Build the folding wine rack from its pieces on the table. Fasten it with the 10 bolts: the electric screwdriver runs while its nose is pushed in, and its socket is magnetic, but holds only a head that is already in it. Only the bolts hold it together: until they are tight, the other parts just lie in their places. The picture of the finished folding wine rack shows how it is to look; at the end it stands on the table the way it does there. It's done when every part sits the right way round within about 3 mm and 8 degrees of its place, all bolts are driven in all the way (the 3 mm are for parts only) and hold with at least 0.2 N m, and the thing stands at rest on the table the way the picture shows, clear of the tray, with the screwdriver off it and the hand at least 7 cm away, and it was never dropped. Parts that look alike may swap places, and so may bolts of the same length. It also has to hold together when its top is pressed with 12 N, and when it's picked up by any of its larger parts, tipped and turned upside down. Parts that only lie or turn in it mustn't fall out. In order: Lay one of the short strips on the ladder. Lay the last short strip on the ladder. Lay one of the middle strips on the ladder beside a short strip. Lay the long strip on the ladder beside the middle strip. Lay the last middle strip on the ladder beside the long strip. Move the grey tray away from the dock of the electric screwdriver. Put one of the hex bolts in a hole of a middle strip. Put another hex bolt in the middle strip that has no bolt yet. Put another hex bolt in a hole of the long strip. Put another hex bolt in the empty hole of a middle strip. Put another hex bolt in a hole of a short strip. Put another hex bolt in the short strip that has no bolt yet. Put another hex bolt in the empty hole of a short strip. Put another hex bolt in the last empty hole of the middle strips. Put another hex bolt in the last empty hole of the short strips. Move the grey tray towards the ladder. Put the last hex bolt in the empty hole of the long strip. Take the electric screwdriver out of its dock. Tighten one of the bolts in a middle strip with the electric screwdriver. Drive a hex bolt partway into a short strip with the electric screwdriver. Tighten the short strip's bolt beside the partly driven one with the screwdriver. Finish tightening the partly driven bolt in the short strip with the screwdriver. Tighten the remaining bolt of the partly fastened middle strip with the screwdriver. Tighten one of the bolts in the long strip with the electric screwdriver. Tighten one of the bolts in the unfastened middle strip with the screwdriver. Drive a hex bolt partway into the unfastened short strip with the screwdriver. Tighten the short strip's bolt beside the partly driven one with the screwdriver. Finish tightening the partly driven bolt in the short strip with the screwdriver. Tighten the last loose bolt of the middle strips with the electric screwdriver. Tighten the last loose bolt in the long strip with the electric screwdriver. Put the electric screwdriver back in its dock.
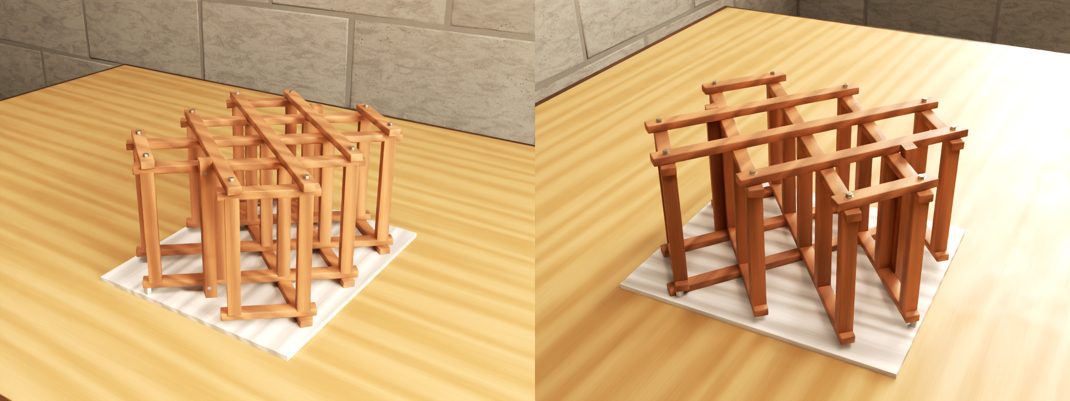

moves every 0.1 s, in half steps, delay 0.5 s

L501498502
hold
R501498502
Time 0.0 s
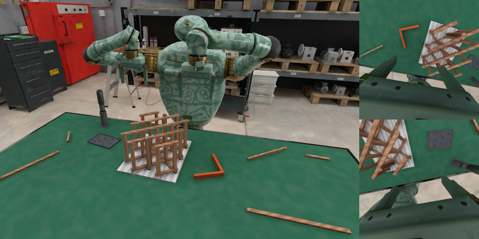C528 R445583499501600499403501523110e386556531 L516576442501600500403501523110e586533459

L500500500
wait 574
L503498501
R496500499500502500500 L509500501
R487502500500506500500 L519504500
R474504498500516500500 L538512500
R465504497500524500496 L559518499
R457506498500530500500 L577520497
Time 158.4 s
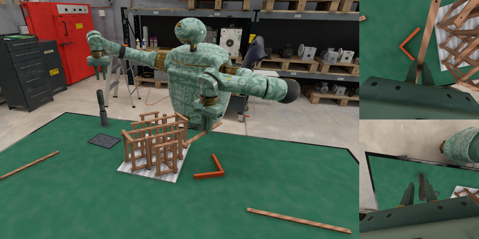C528 R387593545499600500599501514025e403564611 L525609434501600500423501564013e595562430

L439468506498462501500
L439468508499464503500
L440474510501464502500
L440478510500462500500
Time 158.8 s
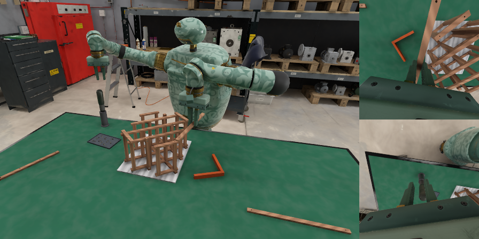C528 R387593545499600500599501514025e403564611 L511602435501600500409501541013e581554428

L440482510498462501500
L440482510499464503500
L439484508499464503500
L439488506498464501500
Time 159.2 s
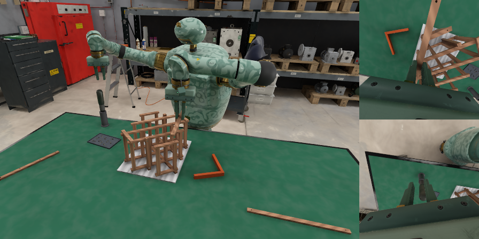C528 R387593545499600500599501515025e403564611 L499596436501600500402501517013e571548429

L439496506500464500500
L441504507501464502500
L444520508499464503500
L444536510499466503500
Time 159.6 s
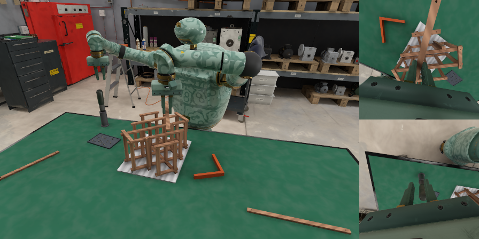C528 R387593545499600500599501515025e403564611 L484591438501600500401501486013e555540433

L452554508498474501500
L466564505500484500500
L480564503
L494556500
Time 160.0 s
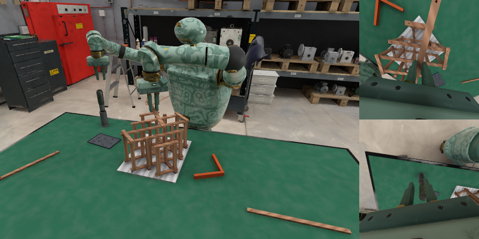C528 R387593545499600500599501515025e403564611 L473591439501600501407502462013e545538437

L501540502
L503522501
L503510501
hold
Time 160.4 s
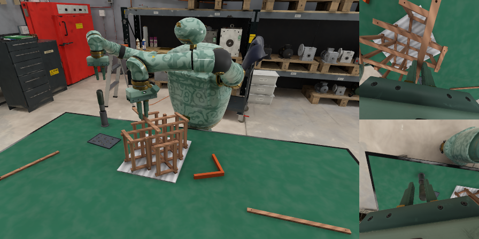C528 R387593545499600500599501515025e403564611 L462601441501600500417501445013e535542439

hold
hold
hold
hold
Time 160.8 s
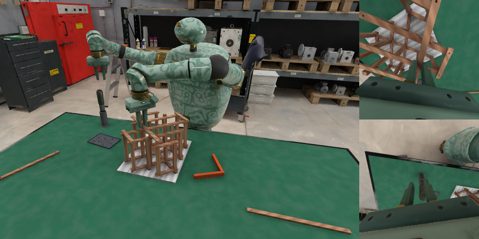C528 R387593545499600500599501515025e403564611 L461610441501600501417501444013e533547438

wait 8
L501502502
L503504501500498500500
L504508501
L504510499
L502512499
L500512500
L502510499
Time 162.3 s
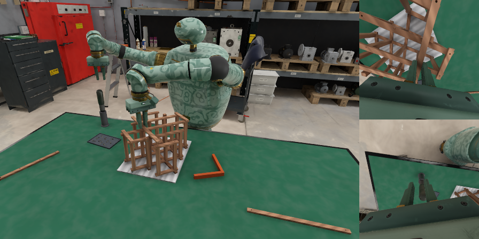C528 R387593545499600500599501515025e403564611 L461611441501600501417501444013e533547438

L502508499
L502506499501498502500
L500504500
L500502500
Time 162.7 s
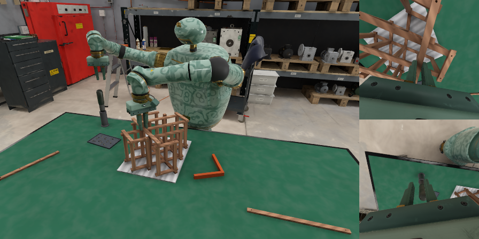C528 R387593545499600500599501515025e403564611 L462613441501600501417501444013e534548437

L500504500
L502504499500500500500
L503504501
hold
